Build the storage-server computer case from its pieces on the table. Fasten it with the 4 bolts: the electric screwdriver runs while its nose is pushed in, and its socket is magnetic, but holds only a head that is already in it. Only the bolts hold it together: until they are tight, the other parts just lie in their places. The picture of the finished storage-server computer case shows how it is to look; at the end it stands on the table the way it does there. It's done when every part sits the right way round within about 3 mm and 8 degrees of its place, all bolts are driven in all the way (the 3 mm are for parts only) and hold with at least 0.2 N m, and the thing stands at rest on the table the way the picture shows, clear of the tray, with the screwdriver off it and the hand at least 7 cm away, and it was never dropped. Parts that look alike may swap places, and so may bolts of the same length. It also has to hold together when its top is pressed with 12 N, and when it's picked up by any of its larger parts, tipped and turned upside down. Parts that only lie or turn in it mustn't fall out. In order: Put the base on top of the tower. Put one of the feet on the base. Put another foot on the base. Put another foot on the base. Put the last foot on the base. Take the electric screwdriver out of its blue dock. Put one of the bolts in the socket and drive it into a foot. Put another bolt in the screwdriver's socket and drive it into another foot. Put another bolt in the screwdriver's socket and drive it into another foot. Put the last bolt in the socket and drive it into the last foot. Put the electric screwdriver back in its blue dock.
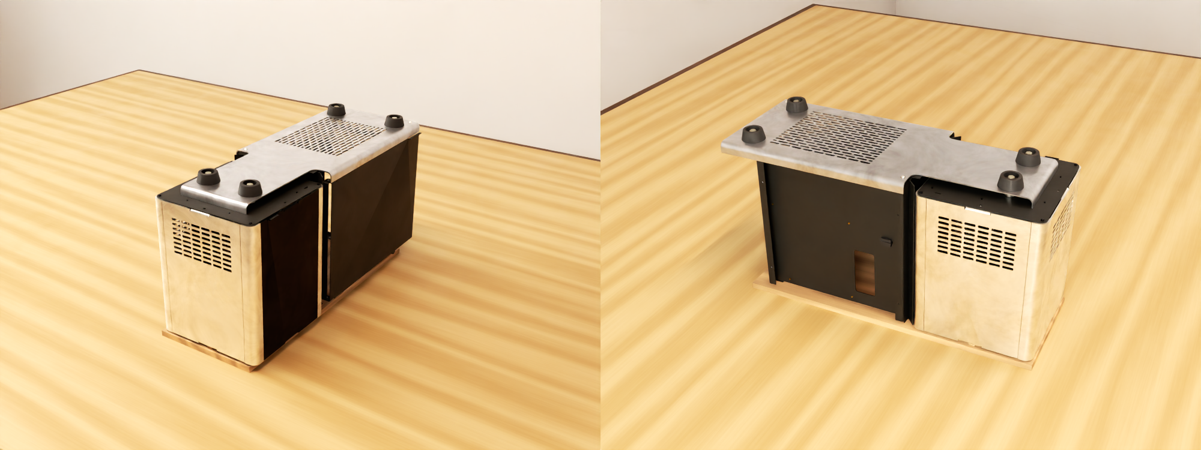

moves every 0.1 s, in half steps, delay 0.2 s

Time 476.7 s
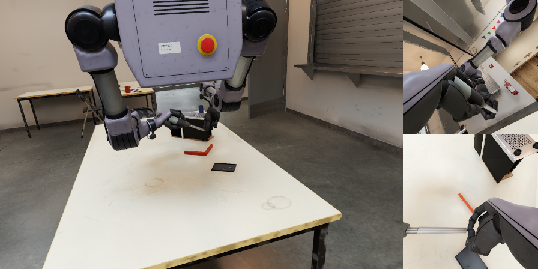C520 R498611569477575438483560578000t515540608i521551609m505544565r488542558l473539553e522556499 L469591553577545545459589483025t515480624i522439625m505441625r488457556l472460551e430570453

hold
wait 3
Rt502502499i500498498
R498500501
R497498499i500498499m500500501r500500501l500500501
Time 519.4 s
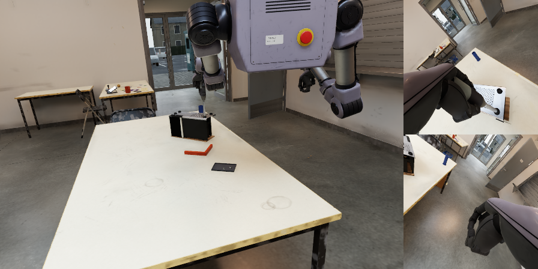C520 R632573589500600500492500600000t516541608i521551608m505544569r489541561l473538556e638569497 L496573641497600502519503402024t515479624i522438625m505442625r488457556l472460551e512540537

hold
hold
hold
hold
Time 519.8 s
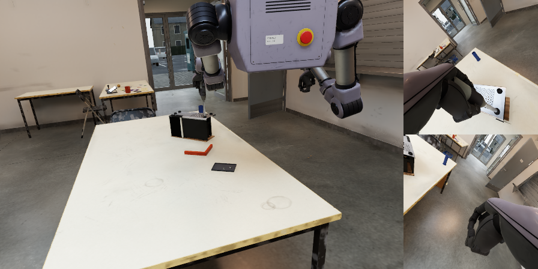C520 R632573589500600500492500600000t516541608i521551608m505544569r489541561l473538556e638569497 L496573641497600502519503402024t515479624i522438625m505442625r488457556l472460551e512540537

L499498503
L498500501
L499500498
L502504499
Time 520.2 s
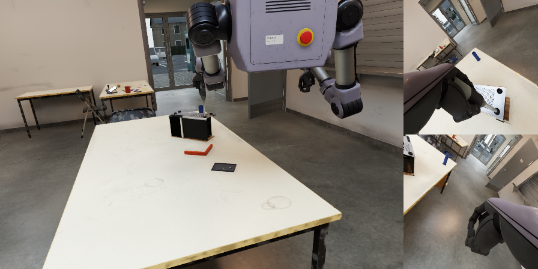C520 R632573589500600500492500600000t516541608i521551608m505544569r489541561l473538556e638569497 L496573641497600502519503402024t515479624i522438625m505442625r488457556l472460551e512540537

L503504501
L500498500
hold
L500498500
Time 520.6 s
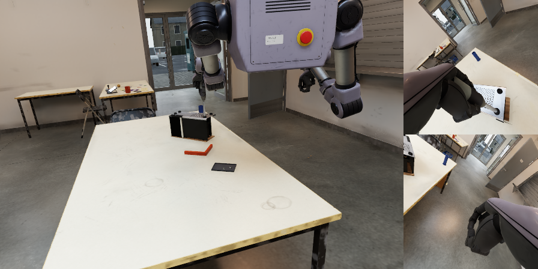C520 R632573590500600501492499600000t516541608i521551608m505544569r489541561l473538556e638569497 L496573641497600502519503402024t515479624i522438625m505442625r488457556l472460551e512540537

hold
hold
hold
hold
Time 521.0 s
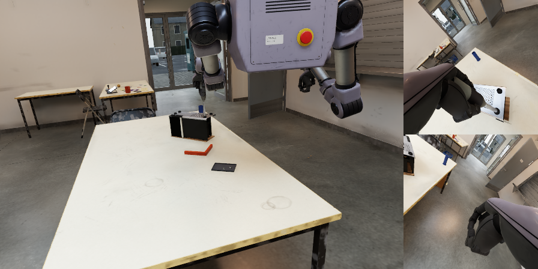C520 R632573589500600500492500600000t516541608i521551608m505544569r489541561l473538556e638569497 L496573641497600502519503402024t515479624i522438625m505442625r488457556l472460551e512540537

hold
hold
hold
hold
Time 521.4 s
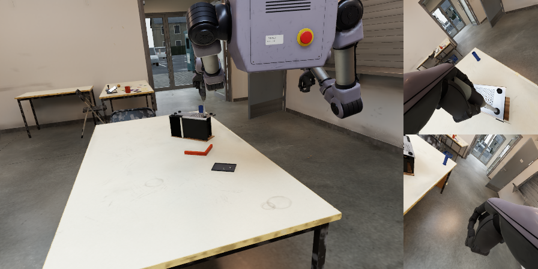C520 R632573589500600500492500600000t516541608i521551608m505544569r489541561l473538556e638569497 L496573641497600502519503402024t515479624i522438625m505442625r488457556l472460551e512540537

hold
hold
Lt505459484
hold
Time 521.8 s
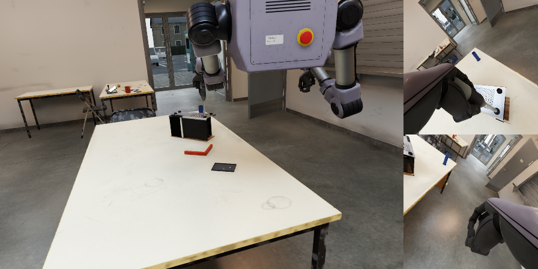C520 R632573589500600500492500600000t516541608i521551608m505544569r489541561l473538556e638569497 L496573641497600502519503402024t515479624i522438625m505442625r488457556l472460551e512540537

hold
hold
hold
hold
